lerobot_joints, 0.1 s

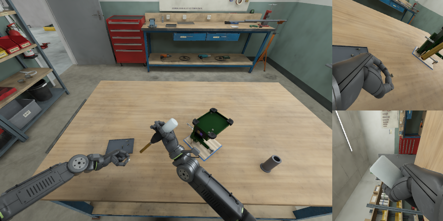R joints 7 18 -44 108 39 17 103, 452 40 290, 13 74 66, 98 -1 -18, 0, tips 15 42 99, 17 45 104, 4 36 100, -11 42 103, -24 67 92. L joints 5 61 -39 105 106 -27 18, 408 176 78, -19 -86 -47, -96 7 27, 0, tips 15 -35 90, 16 -45 91, 6 -38 54, -9 -36 48, -18 -35 43. Torso joints 755. Base. Camera 135 2 670, 72 0 -69, 0 -100 0
{"right_j1.pos": 6.6, "right_j2.pos": 18.3, "right_j3.pos": -43.6, "right_j4.pos": 107.9, "right_j5.pos": 39.3, "right_j6.pos": 16.8, "right_j7.pos": 103.4, "right_grip.pos": 0, "right_thumb_x.pos": 14.7, "right_thumb_y.pos": 42.2, "right_thumb_z.pos": 98.5, "right_index_x.pos": 17.3, "right_index_y.pos": 45.1, "right_index_z.pos": 104.1, "right_middle_x.pos": 4.1, "right_middle_y.pos": 36.5, "right_middle_z.pos": 100.1, "right_ring_x.pos": -10.7, "right_ring_y.pos": 42.2, "right_ring_z.pos": 103.1, "right_little_x.pos": -24.4, "right_little_y.pos": 67.4, "right_little_z.pos": 92.4, "left_j1.pos": 5.2, "left_j2.pos": 60.7, "left_j3.pos": -38.8, "left_j4.pos": 104.9, "left_j5.pos": 106.3, "left_j6.pos": -27.0, "left_j7.pos": 18.5, "left_grip.pos": 0, "left_thumb_x.pos": 14.7, "left_thumb_y.pos": -34.5, "left_thumb_z.pos": 90.1, "left_index_x.pos": 16.1, "left_index_y.pos": -45.4, "left_index_z.pos": 91.1, "left_middle_x.pos": 5.7, "left_middle_y.pos": -37.7, "left_middle_z.pos": 53.6, "left_ring_x.pos": -8.8, "left_ring_y.pos": -35.6, "left_ring_z.pos": 48.1, "left_little_x.pos": -18.2, "left_little_y.pos": -34.7, "left_little_z.pos": 43.2, "t1.pos": 755.3, "forward.pos": 0.0, "left.pos": 0.0, "turn_left.pos": 0.0}

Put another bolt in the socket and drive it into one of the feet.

{"right_j1.pos": 9.7, "right_j2.pos": 17.4, "right_j3.pos": -50.0, "right_j4.pos": 101.7, "right_j5.pos": 35.9, "right_j6.pos": 25.3, "right_j7.pos": 104.5, "right_grip.pos": 0, "right_thumb_x.pos": 21.4, "right_thumb_y.pos": 67.0, "right_thumb_z.pos": 80.6, "right_index_x.pos": 16.3, "right_index_y.pos": 18.1, "right_index_z.pos": 87.1, "right_middle_x.pos": 4.1, "right_middle_y.pos": 35.3, "right_middle_z.pos": 99.3, "right_ring_x.pos": -9.7, "right_ring_y.pos": 38.2, "right_ring_z.pos": 102.1, "right_little_x.pos": -24.3, "right_little_y.pos": 67.3, "right_little_z.pos": 92.4, "left_j1.pos": 5.2, "left_j2.pos": 60.7, "left_j3.pos": -38.8, "left_j4.pos": 105.0, "left_j5.pos": 106.3, "left_j6.pos": -27.0, "left_j7.pos": 18.5, "left_grip.pos": 0, "left_thumb_x.pos": 15.7, "left_thumb_y.pos": -36.5, "left_thumb_z.pos": 89.1, "left_index_x.pos": 16.4, "left_index_y.pos": -42.3, "left_index_z.pos": 88.8, "left_middle_x.pos": 5.7, "left_middle_y.pos": -37.7, "left_middle_z.pos": 53.7, "left_ring_x.pos": -8.9, "left_ring_y.pos": -35.7, "left_ring_z.pos": 48.2, "left_little_x.pos": -17.8, "left_little_y.pos": -34.7, "left_little_z.pos": 43.2, "t1.pos": 755.4, "forward.pos": 0.0, "left.pos": 0.0, "turn_left.pos": 0.0}
